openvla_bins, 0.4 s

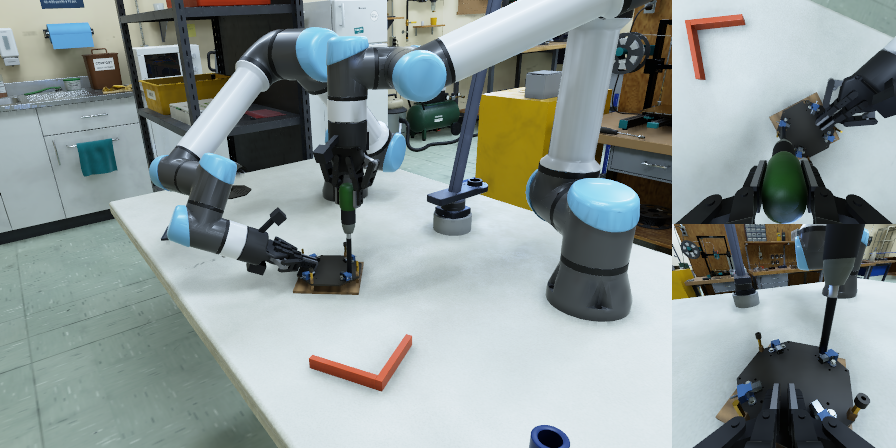R -67 83 1092, 89 29 36, 23 40 -89, 8. L 24 -61 995, 2 93 37, -82 -20 54, 36. Camera 1295, -5 -92 -38

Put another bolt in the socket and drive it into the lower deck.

128 128 128 128 128 128 27 129 127 131 123 127 131 79
